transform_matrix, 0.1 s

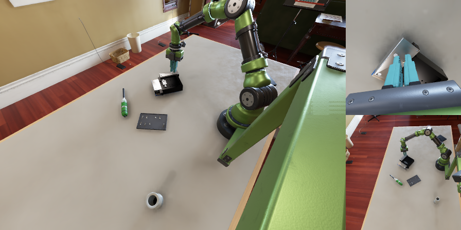R 483 -98 70, -1 12 -99, -96 -27 -2, 10. Camera 28 444 537, 38 -45 -81, -76 -65 0
matrix: 0.266 -0.964 -0.014 0.483 -0.956 -0.266 0.122 -0.098 -0.121 -0.019 -0.992 0.070; gripper: 0.010

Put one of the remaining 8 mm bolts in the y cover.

matrix: 0.273 -0.962 0.008 0.479 -0.958 -0.271 0.095 -0.090 -0.089 -0.034 -0.995 0.084
